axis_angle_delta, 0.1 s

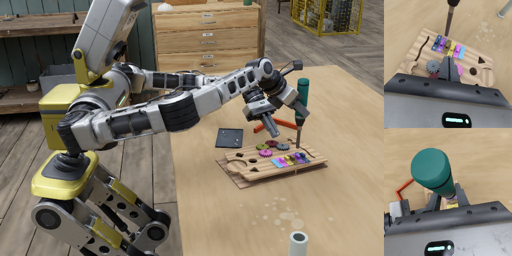R 664 -13 204, 64 29 -71, 41 -91 0, 33. L 598 52 94, 45 -63 -63, -82 -58 -1, 2. Base. Camera 447 -1137 691, -9 90 -43, 100 8 -4

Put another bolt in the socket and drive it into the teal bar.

right position: -3.2 2.6 2.6; rotation: 0.27 -0.29 0.92 1.1; gripper: 0.1
left position: -3.4 -0.3 0.5; rotation: -0.23 0.63 -0.74 0.5; gripper: 0.0
base: 0.0 0.0 0.0
